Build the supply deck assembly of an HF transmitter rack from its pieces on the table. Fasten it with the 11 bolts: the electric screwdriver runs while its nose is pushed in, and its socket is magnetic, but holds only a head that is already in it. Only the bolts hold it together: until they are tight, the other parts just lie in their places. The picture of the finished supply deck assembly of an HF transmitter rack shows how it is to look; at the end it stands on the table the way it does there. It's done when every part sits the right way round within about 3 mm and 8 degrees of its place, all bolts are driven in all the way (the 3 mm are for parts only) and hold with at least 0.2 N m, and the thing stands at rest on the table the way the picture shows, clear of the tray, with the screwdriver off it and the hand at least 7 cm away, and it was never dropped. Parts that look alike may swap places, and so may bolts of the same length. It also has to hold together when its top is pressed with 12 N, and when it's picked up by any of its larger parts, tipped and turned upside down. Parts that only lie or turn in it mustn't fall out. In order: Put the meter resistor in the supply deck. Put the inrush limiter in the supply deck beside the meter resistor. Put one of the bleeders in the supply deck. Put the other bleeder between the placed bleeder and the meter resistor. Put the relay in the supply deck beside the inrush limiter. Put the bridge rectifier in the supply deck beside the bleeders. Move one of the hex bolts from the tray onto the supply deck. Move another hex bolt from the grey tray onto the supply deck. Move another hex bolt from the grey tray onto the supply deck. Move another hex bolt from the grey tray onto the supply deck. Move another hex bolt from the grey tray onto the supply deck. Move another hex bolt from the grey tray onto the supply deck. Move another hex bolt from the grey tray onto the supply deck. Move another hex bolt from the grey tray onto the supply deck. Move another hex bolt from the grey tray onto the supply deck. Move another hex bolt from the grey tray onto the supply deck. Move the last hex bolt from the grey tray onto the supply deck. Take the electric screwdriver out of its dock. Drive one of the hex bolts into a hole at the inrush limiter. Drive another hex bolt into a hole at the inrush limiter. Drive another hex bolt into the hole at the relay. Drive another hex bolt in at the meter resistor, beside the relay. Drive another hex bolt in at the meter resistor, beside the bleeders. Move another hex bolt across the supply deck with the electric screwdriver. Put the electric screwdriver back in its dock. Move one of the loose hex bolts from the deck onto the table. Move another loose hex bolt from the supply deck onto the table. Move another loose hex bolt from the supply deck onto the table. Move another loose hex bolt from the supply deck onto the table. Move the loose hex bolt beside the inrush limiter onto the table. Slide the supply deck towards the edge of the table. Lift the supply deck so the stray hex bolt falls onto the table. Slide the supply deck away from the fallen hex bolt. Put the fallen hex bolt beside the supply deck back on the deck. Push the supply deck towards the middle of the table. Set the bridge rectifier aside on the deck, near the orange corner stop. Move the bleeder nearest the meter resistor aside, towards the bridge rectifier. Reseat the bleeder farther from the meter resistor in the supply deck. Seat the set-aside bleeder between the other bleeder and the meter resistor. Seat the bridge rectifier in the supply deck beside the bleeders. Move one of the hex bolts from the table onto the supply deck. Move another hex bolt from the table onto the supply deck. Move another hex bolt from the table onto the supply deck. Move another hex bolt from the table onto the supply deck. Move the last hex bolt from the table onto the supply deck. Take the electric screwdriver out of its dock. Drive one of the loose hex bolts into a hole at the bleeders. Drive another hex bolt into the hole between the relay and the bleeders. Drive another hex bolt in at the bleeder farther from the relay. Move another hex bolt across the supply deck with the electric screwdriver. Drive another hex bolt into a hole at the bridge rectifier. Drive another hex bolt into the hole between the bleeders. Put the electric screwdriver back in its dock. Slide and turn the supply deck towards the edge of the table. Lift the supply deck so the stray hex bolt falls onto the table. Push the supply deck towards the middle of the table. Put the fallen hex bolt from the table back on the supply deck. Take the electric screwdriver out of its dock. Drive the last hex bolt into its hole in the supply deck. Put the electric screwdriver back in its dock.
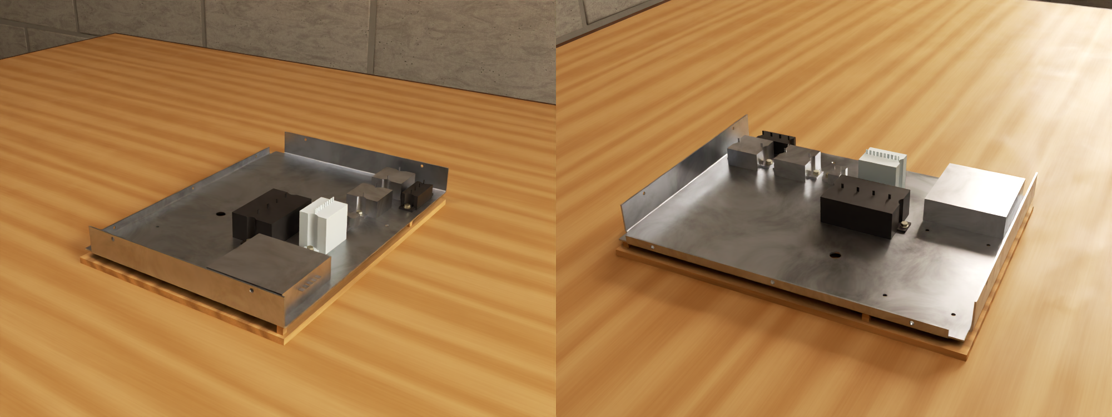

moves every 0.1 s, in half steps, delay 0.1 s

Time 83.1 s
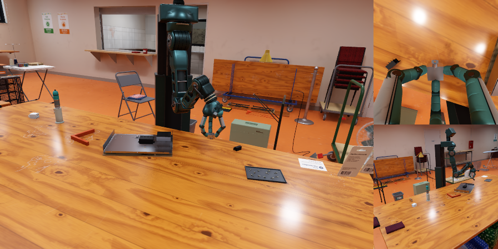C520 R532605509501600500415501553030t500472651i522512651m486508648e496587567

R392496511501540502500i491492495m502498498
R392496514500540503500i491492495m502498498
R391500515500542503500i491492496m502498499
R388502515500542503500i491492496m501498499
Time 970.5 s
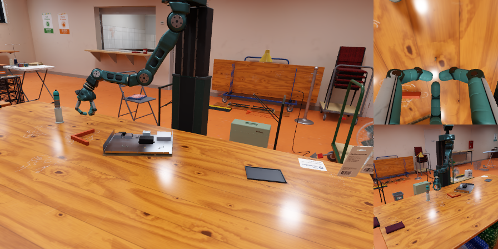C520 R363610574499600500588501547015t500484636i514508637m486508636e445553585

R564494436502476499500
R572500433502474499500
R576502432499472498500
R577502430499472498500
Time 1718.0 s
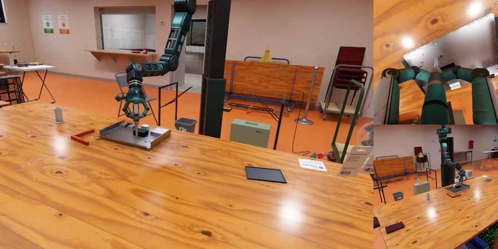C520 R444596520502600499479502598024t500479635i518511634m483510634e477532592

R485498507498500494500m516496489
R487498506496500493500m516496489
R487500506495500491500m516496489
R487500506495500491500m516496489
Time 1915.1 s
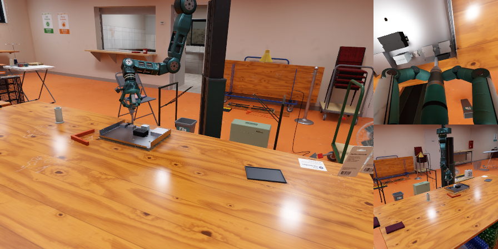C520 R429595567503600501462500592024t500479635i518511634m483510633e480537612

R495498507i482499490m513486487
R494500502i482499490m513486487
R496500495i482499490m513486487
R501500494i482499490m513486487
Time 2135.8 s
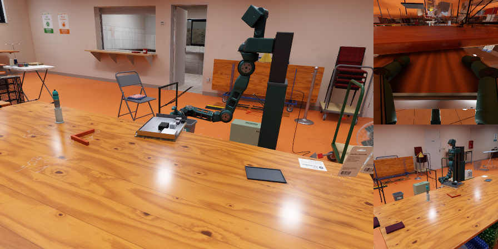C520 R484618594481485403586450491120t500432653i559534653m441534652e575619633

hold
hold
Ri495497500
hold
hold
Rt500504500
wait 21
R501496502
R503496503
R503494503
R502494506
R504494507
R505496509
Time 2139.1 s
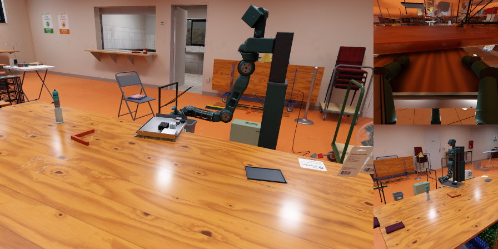C520 R484618594481485403586450491120t500432653i559534652m441534652e575619633

R505496509
R503496510
hold
R502496509t500503500
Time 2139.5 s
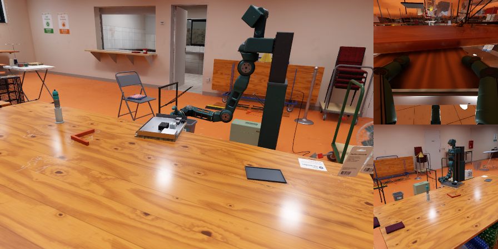C520 R485618595481484403586450491120t500432653i559534653m441534652e575619633

hold
hold
R501498504
R501500504
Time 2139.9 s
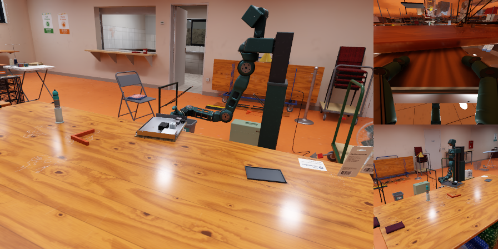C520 R485619596481484403586450491120t500432652i559534653m441534652e575619633

R500502503498500501500
R499500506
R499498506
R501498504
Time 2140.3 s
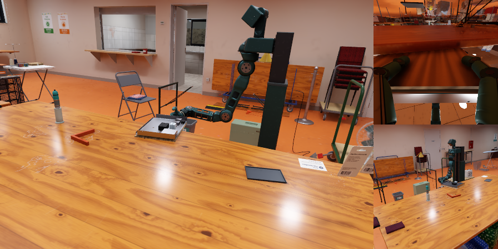C520 R485620596481484403587451491120t500431652i559534653m441534652e575619633

R500500503
R501502504
hold
R501504502
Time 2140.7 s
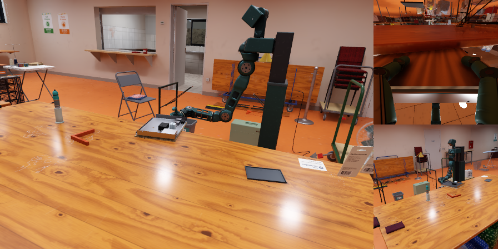C520 R485620596481483403587451492119t500432652i558534653m441534652e575619634

R502506499499500498500
R502506499
R503506500500500500500i499499500
R502508499t500498500
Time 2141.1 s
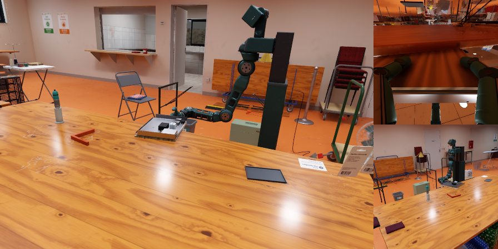C520 R485621596481483403586450492115t500434653i556532653m441534652e575619634

R500508500i502501500
Rt500498500i503502500
hold
hold
hold
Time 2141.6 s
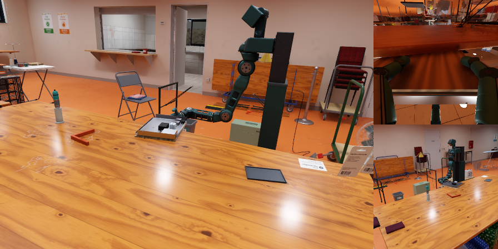C520 R485622596481483403587451492119t500432653i558534653m441534652e575619634

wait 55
R501500502
R501502504
R502502509
R503500513
R504500520
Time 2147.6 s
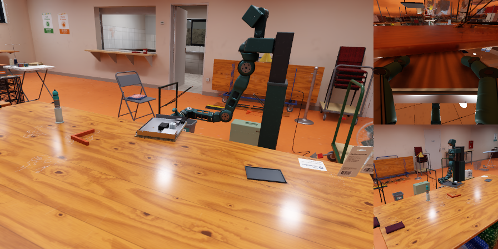C520 R485622597481483403587451492119t500432653i558534653m441534652e575619634

R506500526
R508500532
R508498538
R507500543
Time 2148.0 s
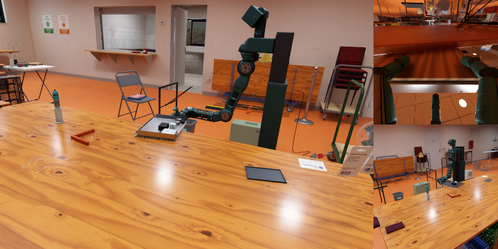C520 R486622603481483403587451491119t500432653i558534653m441534652e575618635

R507502549
R507500552503500500500
R507496549507500499500
R505486540516500497500
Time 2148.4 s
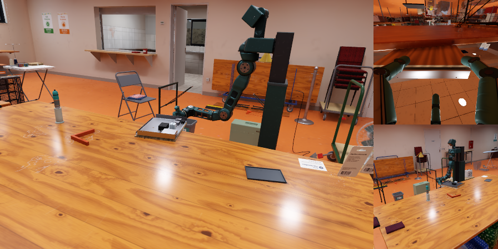C520 R488622613481484403586451491119t500432653i558534653m441534652e574618639

R506478529523500494500
R505470512533498493500
R499468496540498492500
R496468483546498493500
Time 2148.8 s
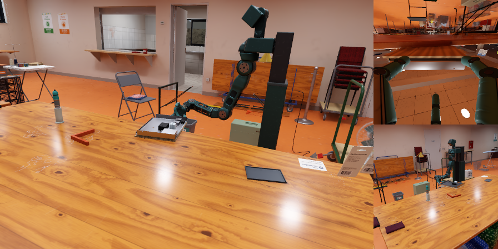C520 R489618619480501402585449483119t500432653i558534653m441534652e573617641

R496470477548498492500
R497476474545500491500
R494482471539500494500
R496488470529500494500
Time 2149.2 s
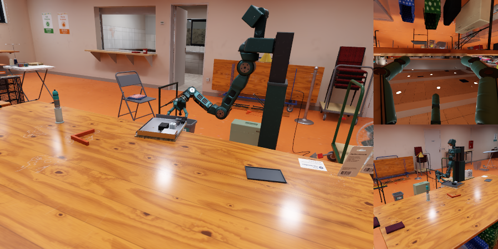C520 R488613615482534408582453467119t500432653i558534653m441534652e568616640

R495492473522498495500
R496496477513498497500
R497498484
R498498491
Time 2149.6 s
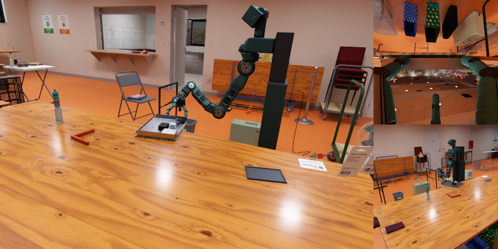C520 R488612609484550415580456459119t500432653i558534653m441534652e563614637

R498498494
hold
hold
hold
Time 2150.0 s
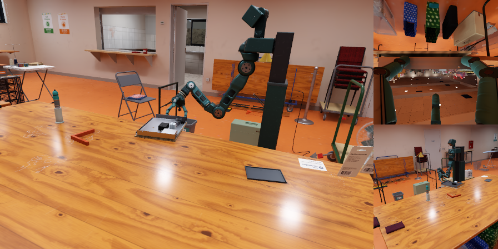C520 R487612608484550415580456459119t500432653i558534653m441534652e563614636

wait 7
R500500497
hold
R501500494
R501500494
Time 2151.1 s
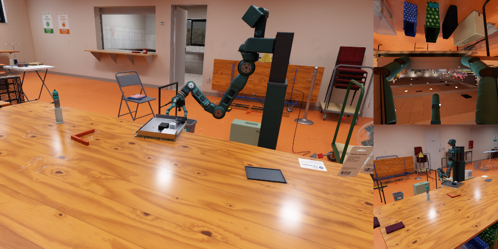C520 R487612607484550415580456459119t500432653i558534653m441534652e563614636

R499500493
R498500491
R498500488
R497500487500502500500
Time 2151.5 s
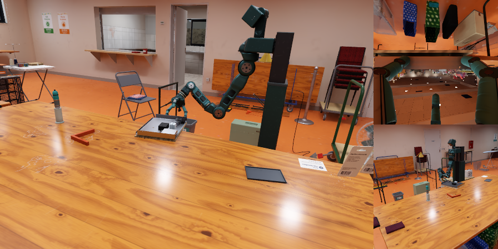C520 R487612606484550415580456459119t500432653i559534653m441534652e563614636

R495498481
R493498472
R495500463
R495502457
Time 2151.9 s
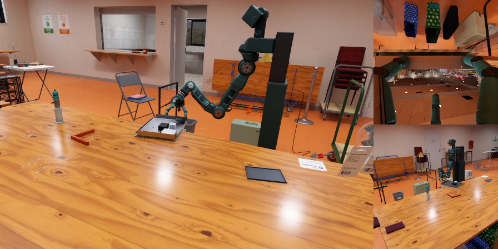C520 R486612605483551416580457458124t500430652i563536652m441534652e562614635

R494502455i495497501
R494502461t500504501
R495502463i494496501
R495504465497498500500t500505501i493496501
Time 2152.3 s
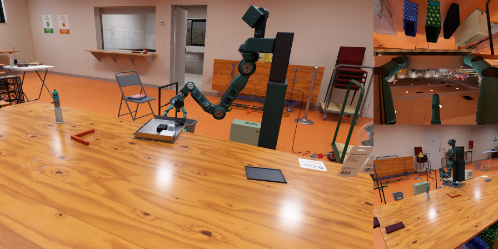C520 R485612598483551416580457457124t500429652i562536652m441534652e562614632

R495504463t500506501
R495504463i492496501
R494504461t500507501i492495502
R494502461t500508501
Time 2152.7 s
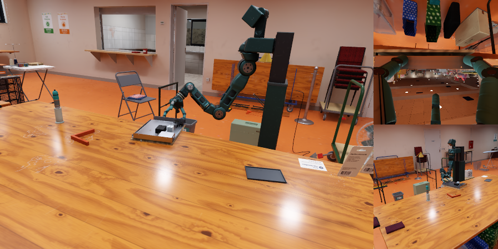C520 R484612593483552416580457457124t500429652i561535651m441534652e561614630

R495500460t500508501i492495502
R495500460t500508501i491495502
R494500461t500509501
R493498464
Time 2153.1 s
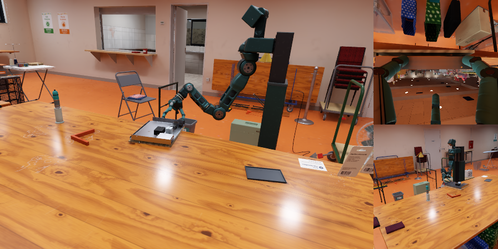C520 R483612588483552416580457458121t500430652i560534652m441534652e560613628

R493498464
R495500465t500508501i493496501
R497500468
R498500473
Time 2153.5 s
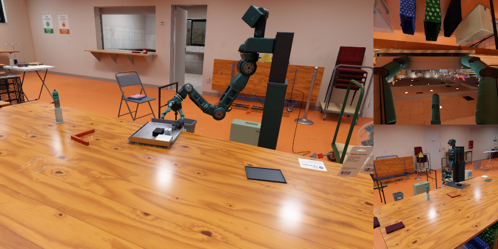C520 R482612583483552416580457458119t500432652i558534653m441534652e559613626

R498500478
R499498483t500507502
R500498484i494497501
hold
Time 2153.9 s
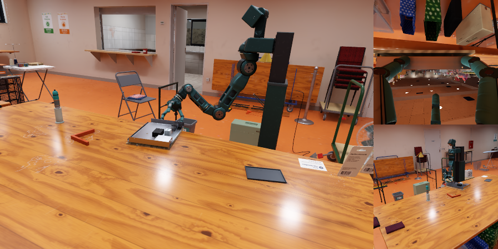C520 R481612581483552416579457457118t500432653i558533653m441534652e559613625

Ri495497501
hold
Rt500506500i496498500
hold
hold
Ri497498501
hold
Rt500505500
Ri498499501
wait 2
Rt500505501
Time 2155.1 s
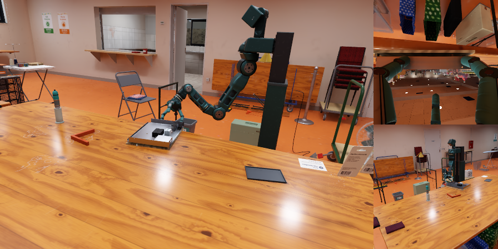C520 R481612581483552416579457458118t500432652i558533653m441534652e559613625

Ri499499500
hold
Rt500504501
hold
Ri500500501
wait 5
Ri500500499
Rt500504500
hold
